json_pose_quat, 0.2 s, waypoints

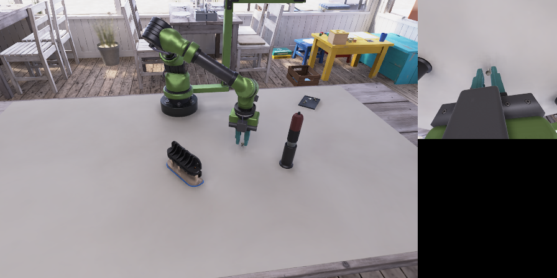R 341 214 44, -10 5 -99, -42 -91 0, 19. Camera 1067 -12 604, -80 11 -60, 13 99 1
{"arm": {"position": [0.341, 0.214, 0.044], "rotation": [0.014, -0.976, 0.212, 0.054], "gripper": 0.019}}

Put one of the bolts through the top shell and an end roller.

{"arm": {"position": [0.340, 0.216, 0.030]}}
